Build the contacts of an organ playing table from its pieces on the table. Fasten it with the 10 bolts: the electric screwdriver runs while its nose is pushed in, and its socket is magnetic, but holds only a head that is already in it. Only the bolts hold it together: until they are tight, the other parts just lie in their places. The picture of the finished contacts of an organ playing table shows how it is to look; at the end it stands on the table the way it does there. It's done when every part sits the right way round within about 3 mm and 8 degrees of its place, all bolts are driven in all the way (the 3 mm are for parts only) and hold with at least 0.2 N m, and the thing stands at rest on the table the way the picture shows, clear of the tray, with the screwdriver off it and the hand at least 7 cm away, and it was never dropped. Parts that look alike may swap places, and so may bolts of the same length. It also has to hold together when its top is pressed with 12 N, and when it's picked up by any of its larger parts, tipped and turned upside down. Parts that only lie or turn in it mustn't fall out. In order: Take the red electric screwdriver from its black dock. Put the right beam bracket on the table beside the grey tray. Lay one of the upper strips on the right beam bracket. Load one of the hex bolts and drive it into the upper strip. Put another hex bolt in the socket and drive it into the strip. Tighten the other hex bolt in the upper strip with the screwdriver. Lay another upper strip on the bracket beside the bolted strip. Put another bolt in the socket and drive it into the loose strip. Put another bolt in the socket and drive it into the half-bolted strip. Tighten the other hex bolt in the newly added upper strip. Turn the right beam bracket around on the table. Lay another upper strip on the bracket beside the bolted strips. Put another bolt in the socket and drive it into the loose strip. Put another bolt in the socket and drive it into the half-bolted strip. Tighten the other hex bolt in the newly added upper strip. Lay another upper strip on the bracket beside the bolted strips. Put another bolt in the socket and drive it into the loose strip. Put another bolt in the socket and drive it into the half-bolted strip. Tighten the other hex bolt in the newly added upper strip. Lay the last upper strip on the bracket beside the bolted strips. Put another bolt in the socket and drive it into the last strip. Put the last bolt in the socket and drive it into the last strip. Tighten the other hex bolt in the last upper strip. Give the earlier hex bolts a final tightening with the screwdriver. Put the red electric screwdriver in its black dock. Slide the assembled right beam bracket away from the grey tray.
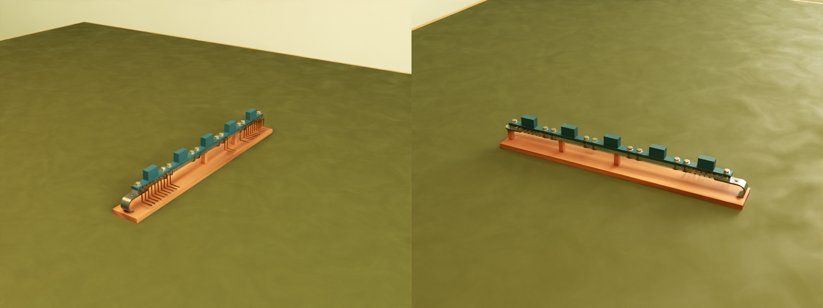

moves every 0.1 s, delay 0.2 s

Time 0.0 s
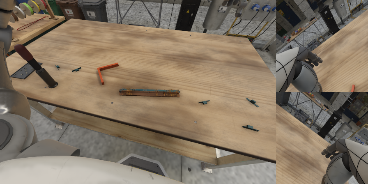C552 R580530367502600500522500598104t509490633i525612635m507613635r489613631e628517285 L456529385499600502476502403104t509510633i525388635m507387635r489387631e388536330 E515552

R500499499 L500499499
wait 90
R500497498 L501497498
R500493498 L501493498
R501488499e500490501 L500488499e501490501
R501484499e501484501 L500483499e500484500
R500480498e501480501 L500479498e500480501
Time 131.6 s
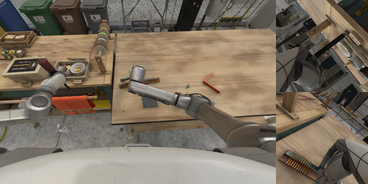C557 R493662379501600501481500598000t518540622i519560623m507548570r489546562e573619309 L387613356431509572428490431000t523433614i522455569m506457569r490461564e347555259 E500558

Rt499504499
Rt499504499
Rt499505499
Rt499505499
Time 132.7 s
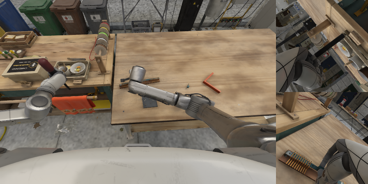C557 R493662379501600501481500598000t518540622i519560623m507548570r489546562e573619309 L387613356431509572428490431000t523433614i522455569m506457569r489461564e347555259 E500558

Rt499505499
Rt499505498
Rt499505498
Rt499505498i501496498
Rt499504498
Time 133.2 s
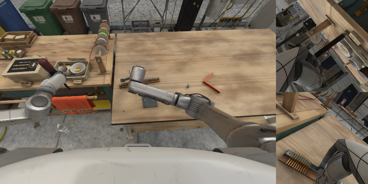C557 R493662379501600501481500598000t518541622i519560623m507548570r489546562e573619309 L387613356431509572428490431000t523433614i522455569m506457569r489461564e347555259 E500558

Rt499504498
Rt498504499
Rt498505499
Rt498505499
Rt498505499
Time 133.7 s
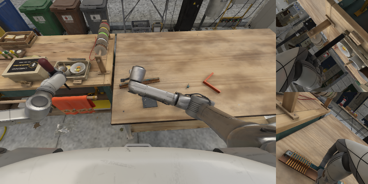C557 R493662379501600501481500598000t518540622i519560623m507548570r489546562e573619309 L387613356431509572428490431000t523433614i522455569m506457569r489461564e347555259 E500558

Rt498505499
Rt498505498 Li499498495
Rt498505498
Rt498505498
Rt498505499
Rt498505499
Rt498505499
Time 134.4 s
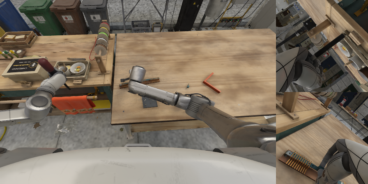C557 R493662379501600501481500598000t518540622i519560623m507548570r489546562e573619309 L387613356431509572428490431000t523433614i522455569m506457569r489461564e347555259 E500558

Rt498505498
Rt498505498 Li500498495
Rt499504498i500497499
Rt499501500i500499500
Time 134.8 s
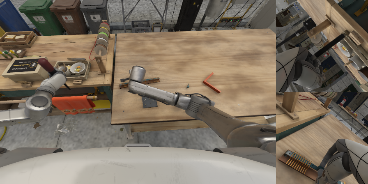C557 R493662379501600501481500598000t518541622i519560623m507548570r489546562e573619309 L387613356431509572428490431000t523433614i522455569m506457569r489461564e347555259 E500558

Rt500499500i500501500 Lm500492495
hold
Rt500499500i500501500
Rt500499500i500501500
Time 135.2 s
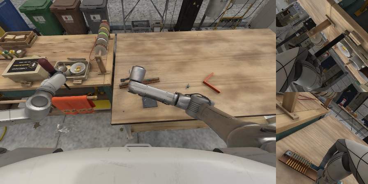C557 R493662379501600501481500598000t518539622i519561623m507548570r489546562e573619309 L387613356431509572428490431000t523433614i522455568m506457569r489461564e347555259 E500558

Rt500497500i500503500
Rt499496500i499504500
Rm500500502r500499502
Rm500499506r500499505 Lm500492496r500493493
Ri500501500m500500507r500498507
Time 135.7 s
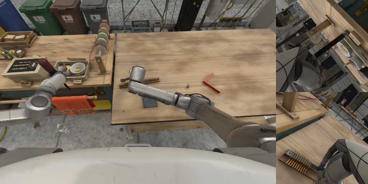C557 R493662379501600501481500598004t517536622i519565623m507548570r489546562e573619308 L387613356431509572428490431000t523433614i522455568m506457569r489461564e347555259 E500558

R501497499i500501500m500500506r500499506
R501495499m500500502r500499504
R501491499m499500502
R501488499m499500502r500500502
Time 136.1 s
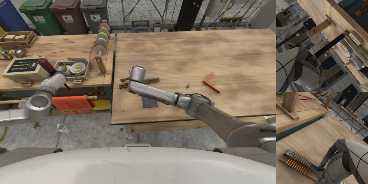C557 R493661379501600501481500598006t517535622i518567624m507548577r489544569e573619309 L387613356431509572428490431000t523433614i522455568m506457569r490461564e347555259 E500558

R501487499
R501489499m500500502 Lm500491496
R501493499
hold
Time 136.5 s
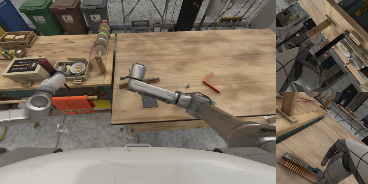C557 R493657379501600501481499598006t517535622i518567624m506547579r489543571e574618309 L387613356431509572428490431000t523433614i522455568m506457569r490461564e347555259 E500558

hold
hold
Lr499493493
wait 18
Lm499491496
hold
hold
Li500497495
hold
hold
hold
hold
hold
Lm500492496
hold
hold
hold
hold
hold
hold
Lm501492496
hold
hold
hold
hold
R505498497500497500500i500499500 L503495499
R510497493500493500500t500503499i500497499m500500499r500500499 L507491499m499492496
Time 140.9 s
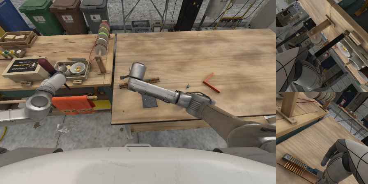C557 R493656379501600501481500598006t517535622i518567624m507547580r489543571e574618310 L387613356431509572428490431000t523433614i522455568m506457569r489461564e347555259 E500558

R520497488500487501500t500505499i500495498m500500496r500500497 L516486499
R530497482500481501500t500505499e547492493 L525483499500500499500
R537496477500478500500i501496499m500500497r500500497 L532487500499501497500
R540496475500478500500t500502500m500500497r500500497 L536494502498503494500
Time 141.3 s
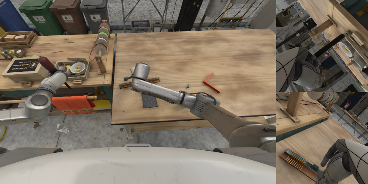C558 R495654374501600501471499596003t517537621i519565623m507547578r489544570e579616306 L388609354431509572428490432000t523433614i522455568m506457569r489461564e346554258 E500558

R541497475499478501500t500502500i500498500m500500497r500500497 L537502504496504490500
R541498474499477501500t499498501i499502502m500499504r500500504e556472486 L535507506495506486500i500498496
R540499475499477500500m500499504 L534511507494507484500
R537502476499479500500m500499504 L533514507493508483500e505510511
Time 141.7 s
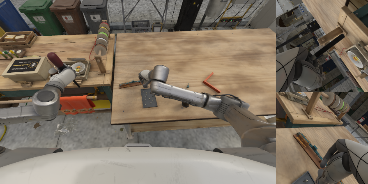C557 R513654367501600502442499581000t518540621i519561622m507547574r489544566e605611303 L405608358434517574425494434000t523433614i522455568m506457569r489461564e349563265 E500558

R530504481499483501500m500500502 L531516508493508482500
R521504487499488501500m500501502 L530517509492508482500
R511502493499493500500 L529519509491509483500
R504500497499497500500 L528520509491509484500
